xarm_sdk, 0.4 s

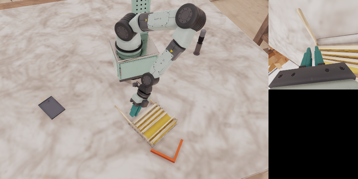R 362 -113 90, 24 -46 -85, -24 82 -51, 14. Camera 901 -280 1010, -59 19 -78, 30 95 0
arm.set_servo_cartesian([362.2, -113.4, 90.1, -148.9, 4.9, -160.5])
arm.set_gripper_position(128)

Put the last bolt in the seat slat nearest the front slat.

arm.set_servo_cartesian([353.7, -157.0, 89.1, -154.5, 12.4, -175.9])
